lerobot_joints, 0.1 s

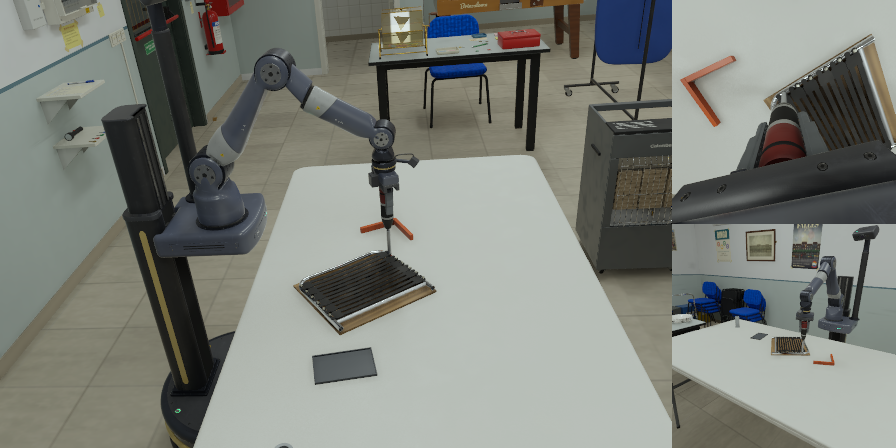R joints 4 46 75 0 60 156, 572 -36 183, 0 0 -100, 34 -94 0, 37. Torso joints 531. Base. Camera 640 -1583 986, -12 87 -48, 99 9 -10
{"j1.pos": 4.0, "j2.pos": 45.5, "j3.pos": 75.0, "j4.pos": 0.0, "j5.pos": 59.6, "j6.pos": 156.2, "grip.pos": 34, "t1.pos": 530.6, "forward.pos": 0.0, "left.pos": 0.0, "turn_left.pos": 0.0}

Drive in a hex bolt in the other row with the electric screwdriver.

{"j1.pos": 4.0, "j2.pos": 45.7, "j3.pos": 75.3, "j4.pos": -0.1, "j5.pos": 59.0, "j6.pos": 156.3, "grip.pos": 0, "t1.pos": 530.4, "forward.pos": 0.0, "left.pos": -0.1, "turn_left.pos": 0.0}
